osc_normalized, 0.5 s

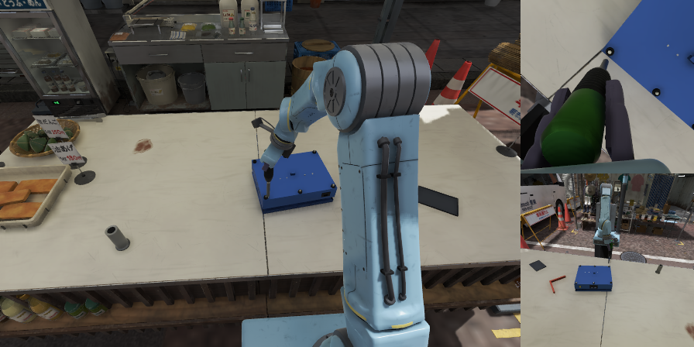R 590 116 276, 17 29 -94, 87 -49 0, 31. Base. Camera 21 180 806, 69 -4 -72, -6 -100 0

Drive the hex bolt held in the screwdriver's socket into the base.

[0.008, -0.027, -0.028, 0.000, 0.000, 0.000, 1.00, 0.000, 0.000, 0.000]
